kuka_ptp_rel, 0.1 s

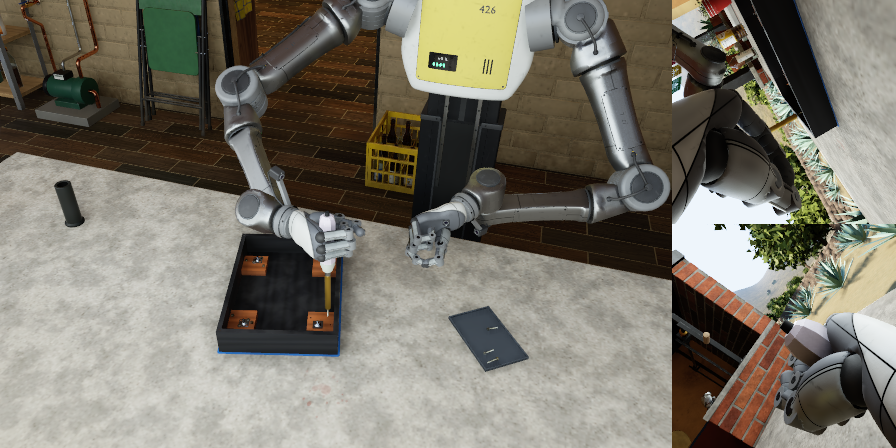R joints 49 48 -74 79 20 41 134, 666 -75 254, -34 94 5, 94 34 4, 0, tips 23 66 114, 22 45 69, 5 44 69, -11 40 64. L joints 25 35 -70 111 -41 -42 -3, 575 23 126, 97 10 -23, -8 99 9, 0, tips 19 -47 121, 20 -54 122, 7 -49 67, -11 -46 60. Torso joints 754. Base. Camera 1455 126 863, -77 -25 -59, -32 95 0

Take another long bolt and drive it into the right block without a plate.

R: PTP_REL {A1 -0.22, A2 -0.45, A3 -0.16, A4 -0.64, A5 0.02, A6 0.36, A7 -0.35}
